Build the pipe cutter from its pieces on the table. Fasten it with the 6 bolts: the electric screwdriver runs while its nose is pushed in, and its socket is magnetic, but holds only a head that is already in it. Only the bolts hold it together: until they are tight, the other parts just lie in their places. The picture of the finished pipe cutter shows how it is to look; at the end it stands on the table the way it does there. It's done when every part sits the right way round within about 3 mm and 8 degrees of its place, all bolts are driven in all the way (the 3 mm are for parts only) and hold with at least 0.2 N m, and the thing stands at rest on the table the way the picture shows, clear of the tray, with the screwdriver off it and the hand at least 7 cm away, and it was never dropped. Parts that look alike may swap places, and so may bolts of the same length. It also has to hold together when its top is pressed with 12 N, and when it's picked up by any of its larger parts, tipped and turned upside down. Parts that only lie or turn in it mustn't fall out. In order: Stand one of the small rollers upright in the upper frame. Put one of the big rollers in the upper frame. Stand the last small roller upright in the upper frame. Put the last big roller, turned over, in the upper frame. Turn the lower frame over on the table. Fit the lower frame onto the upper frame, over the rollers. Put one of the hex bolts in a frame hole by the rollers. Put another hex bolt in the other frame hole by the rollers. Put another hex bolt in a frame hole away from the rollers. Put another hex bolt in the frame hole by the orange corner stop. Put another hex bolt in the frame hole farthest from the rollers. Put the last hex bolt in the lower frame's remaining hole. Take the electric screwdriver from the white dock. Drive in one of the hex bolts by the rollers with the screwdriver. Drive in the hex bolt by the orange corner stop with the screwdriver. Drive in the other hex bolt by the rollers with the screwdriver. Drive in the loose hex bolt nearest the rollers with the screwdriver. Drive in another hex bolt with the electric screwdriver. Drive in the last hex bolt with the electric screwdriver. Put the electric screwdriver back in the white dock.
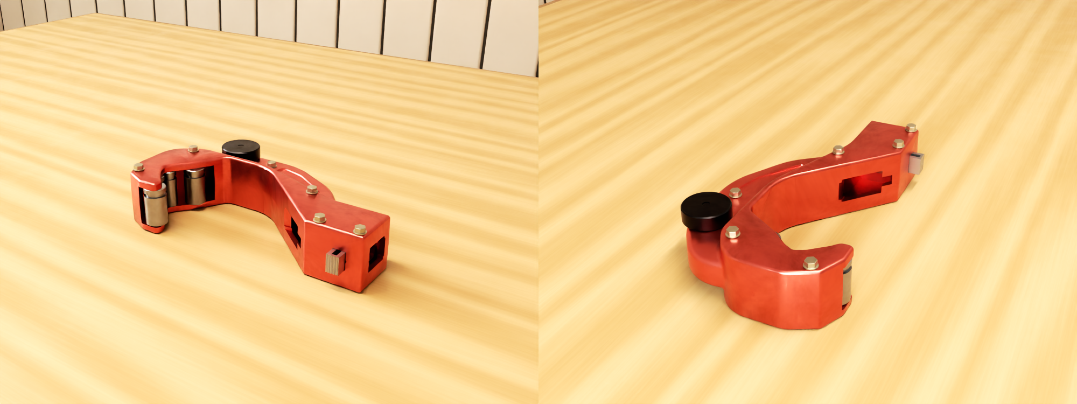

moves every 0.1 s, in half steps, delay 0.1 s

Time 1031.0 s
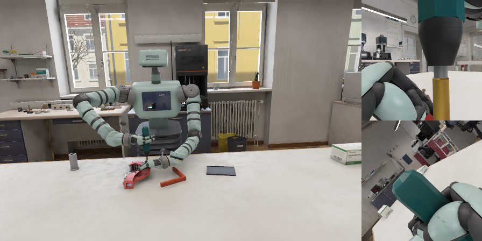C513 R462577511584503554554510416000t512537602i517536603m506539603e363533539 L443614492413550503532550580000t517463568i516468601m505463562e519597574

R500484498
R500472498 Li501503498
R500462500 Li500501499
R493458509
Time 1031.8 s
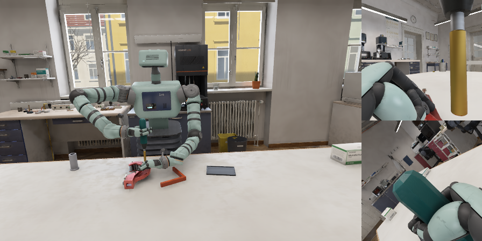C513 R458567513584501554554510416000t512537602i517536603m506539603e357526542 L444614492413550503532550580000t517463568i516466602m505463562e519597574

R431496550
R438498545500498502500
R452502537
R472506523
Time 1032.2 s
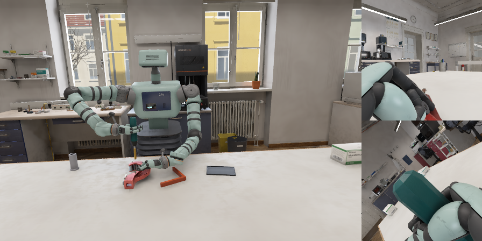C513 R443567523584502554553511416000t512537602i517536603m506539603e346522552 L443614492413550503532550580000t517463568i516466602m505463562e519597574

R489508509
R500506502t514525485 Li499501500
hold
R502496502
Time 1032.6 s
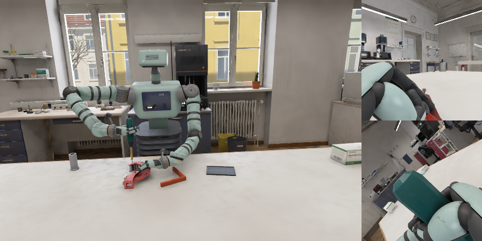C513 R439569526584502554554511417000t512537602i517536603m506539603e344523555 L443614492413550503532550580000t517463568i516466602m505463562e519597574

hold
R500496502500500502500m498494496
hold
Rt514525486 Li499500500
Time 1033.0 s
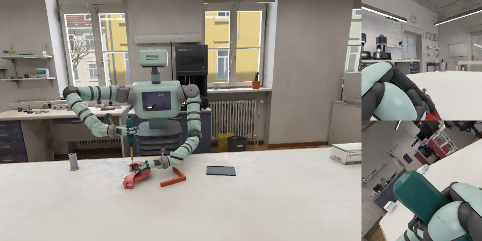C513 R439569526584502555554511417000t512538601i517536603m504539603e344522555 L444614492413550503532550580000t517463568i516466602m505463562e519597574

Rt514524486 Li498499500
hold
Li498498500
hold
Ri498478485 Li497498501
Li498498501
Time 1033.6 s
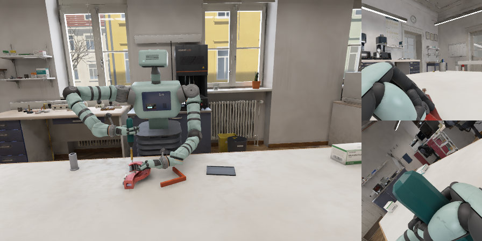C513 R439569526584502555554511417000t511538601i517536603m503538602e344522555 L443614492413550503532550580000t517463568i515464603m505463562e519597574

Li498499500
hold
R502496502i498477484
Li498500500
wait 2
Li499502499
Li499503499
Li500503499
Li500503498
Li500503498
